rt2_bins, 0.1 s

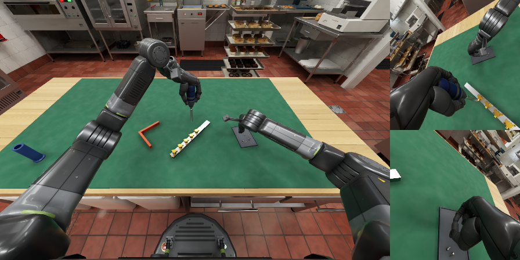R 570 -248 44, 6 -6 -100, 96 -26 7, 0, tips 18 41 106, 19 53 108, 7 44 66, -10 42 59, -21 41 53. L 561 17 251, 1 0 -100, -50 87 -1, 24, tips 20 -26 124, 24 -67 125, 6 -64 125, -10 -43 56, -22 -42 50. Base. Head 0 46. Camera 107 -1 587, 65 0 -76, 0 -100 0

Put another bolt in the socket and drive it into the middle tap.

0 129 134 131 117 127 134 255 128 128 128 128 128 128 128 128 128 128 128 128 128 128 128 128 128 128 128 128 128 229 128 128 128 128 128 128 128 128 128 128 128 128 128 128 128 128 128 128 128 128
